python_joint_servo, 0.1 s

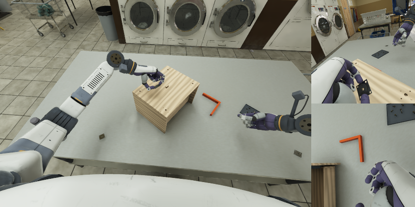R joints -28 69 13 111 94 -47 80, 447 -344 204, 20 91 -37, 54 -41 -74, 26, tips 16 18 106, 16 76 107, 6 43 74, -10 40 66, -21 39 59. L joints 44 28 -39 86 95 -69 -23, 545 33 260, -28 -46 -84, -48 83 -30, 13, tips 17 -28 107, 17 -66 108, 6 -44 67, -10 -42 60, -22 -40 53. Torso joints 770. Base. Camera 123 6 712, 58 5 -81, 9 -100 0
right.servo_j([-0.492, 1.198, 0.232, 1.939, 1.640, -0.820, 1.404])
right.gripper.move(0.026)
right.move_thumb(0.016, 0.018, 0.106)
right.move_index(0.016, 0.076, 0.107)
right.move_middle(0.006, 0.043, 0.074)
right.move_ring(-0.010, 0.040, 0.066)
right.move_little(-0.021, 0.039, 0.059)
left.servo_j([0.776, 0.482, -0.672, 1.506, 1.658, -1.211, -0.400])
left.gripper.move(0.013)
left.move_thumb(0.017, -0.028, 0.107)
left.move_index(0.017, -0.066, 0.108)
left.move_middle(0.006, -0.044, 0.067)
left.move_ring(-0.010, -0.042, 0.060)
left.move_little(-0.022, -0.040, 0.053)
torso.move(0.770)
base.move(0.000, 0.000, 0.000)

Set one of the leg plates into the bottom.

right.servo_j([-0.568, 1.209, 0.315, 1.861, 1.607, -0.873, 1.242])
right.gripper.move(0.027)
right.move_thumb(0.016, 0.017, 0.107)
right.move_ring(-0.010, 0.041, 0.065)
left.servo_j([0.816, 0.526, -0.705, 1.523, 1.591, -1.255, -0.462])
left.gripper.move(0.000)
left.move_thumb(0.018, -0.030, 0.105)
left.move_index(0.018, -0.063, 0.107)
left.move_middle(0.006, -0.044, 0.066)
left.move_little(-0.021, -0.041, 0.053)
